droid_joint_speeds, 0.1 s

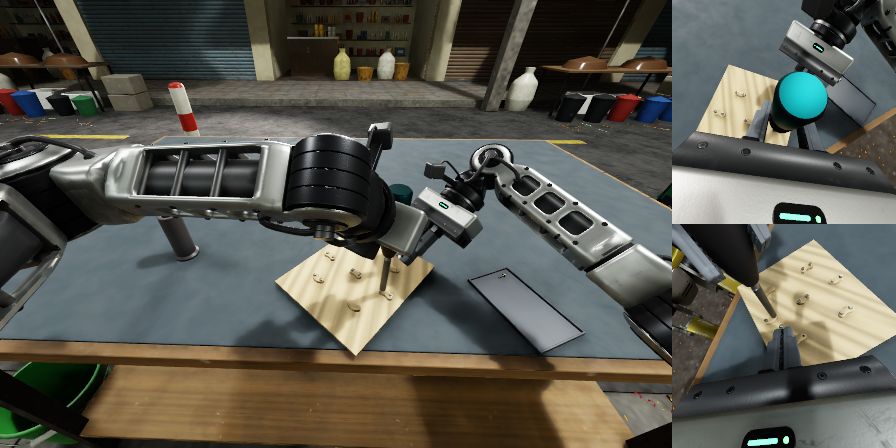R joints 62 31 -50 73 -71 100 -77, 462 -106 56, -38 64 -67, 87 49 -3, 2. L joints 90 19 -82 120 -128 78 -112, 423 -67 139, 58 -41 -70, -57 -82 0, 35. Torso joints 253. Base. Camera 126 4 380, 80 4 -60, 5 -100 0

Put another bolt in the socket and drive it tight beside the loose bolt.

[-0.12, -0.28, -0.02, -0.24, 0.05, -0.16, -0.20, 0.96, 0.00, -0.01, 0.00, 0.00, 0.00, 0.00, 0.00, 1.00, 0.000, 0.000, 0.000, 0.00]
